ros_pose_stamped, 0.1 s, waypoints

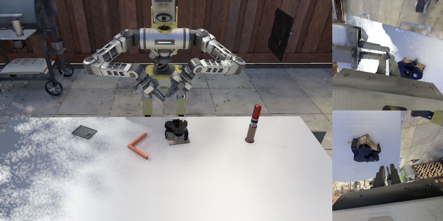R 429 -16 943, 1 64 -76, -100 1 0, 16. L 428 15 966, 2 -64 -77, -1 77 -64, 9. Base. Camera 1594 -27 1685, -82 2 -58, 2 100 1
right_pose: {position: {x: 0.4294, y: -0.0156, z: 0.9429}, orientation: {x: -0.663, y: 0.665, z: 0.240, w: 0.245}}
right_gripper: {position: 0.0158}
left_pose: {position: {x: 0.4278, y: 0.0153, z: 0.9657}, orientation: {x: -0.006, y: 0.940, z: -0.340, w: 0.006}}
left_gripper: {position: 0.0092}
base: {forward: 0.0000, left: 0.0000, turn_left: 0.000}

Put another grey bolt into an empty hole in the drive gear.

right_pose: {position: {x: 0.4292, y: -0.0164, z: 0.9428}, orientation: {x: -0.665, y: 0.665, z: 0.239, w: 0.242}}
right_gripper: {position: 0.0203}
left_pose: {position: {x: 0.4278, y: 0.0149, z: 0.9664}, orientation: {x: -0.009, y: 0.939, z: -0.343, w: -0.001}}
left_gripper: {position: 0.0002}
base: {forward: 0.0000, left: -0.0001, turn_left: 0.000}
